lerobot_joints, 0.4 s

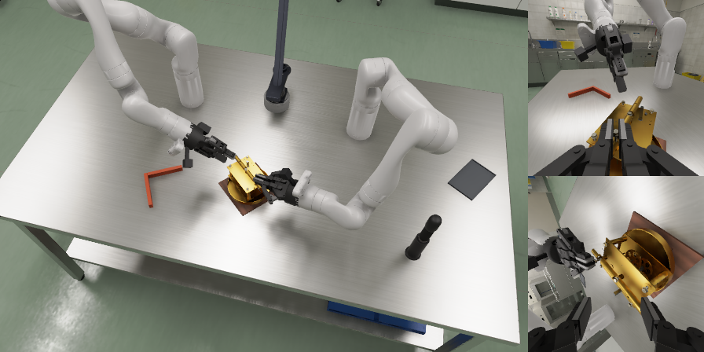R joints -27 43 -40 124 -59 33 37, 397 -74 151, -4 81 -59, -24 -58 -78, 60. L joints -20 67 -26 101 -55 66 153, 441 57 127, -26 -95 -17, -97 26 2, 6. Camera 1139 258 1235, -54 -15 -83, -25 97 -1
{"right_j1.pos": -27.2, "right_j2.pos": 43.3, "right_j3.pos": -39.8, "right_j4.pos": 124.3, "right_j5.pos": -59.1, "right_j6.pos": 33.2, "right_j7.pos": 37.5, "right_grip.pos": 71, "left_j1.pos": -19.8, "left_j2.pos": 66.8, "left_j3.pos": -26.4, "left_j4.pos": 100.5, "left_j5.pos": -55.3, "left_j6.pos": 66.2, "left_j7.pos": 153.2, "left_grip.pos": 7}

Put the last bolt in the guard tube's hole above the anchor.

{"right_j1.pos": -27.2, "right_j2.pos": 43.3, "right_j3.pos": -39.9, "right_j4.pos": 124.3, "right_j5.pos": -59.1, "right_j6.pos": 33.2, "right_j7.pos": 37.5, "right_grip.pos": 71, "left_j1.pos": -19.7, "left_j2.pos": 67.3, "left_j3.pos": -26.3, "left_j4.pos": 100.3, "left_j5.pos": -55.2, "left_j6.pos": 66.2, "left_j7.pos": 153.5, "left_grip.pos": 0}
